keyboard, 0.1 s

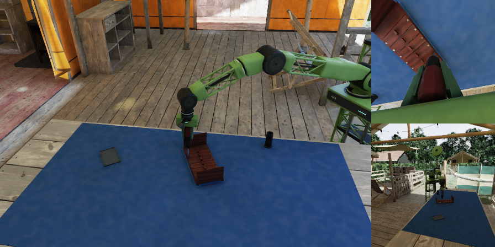R -17 936 1253, -1 100 -3, -98 0 18, 34. Base. Camera 1097, -2 56 83, 100 3 0

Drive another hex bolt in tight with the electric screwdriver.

> x33
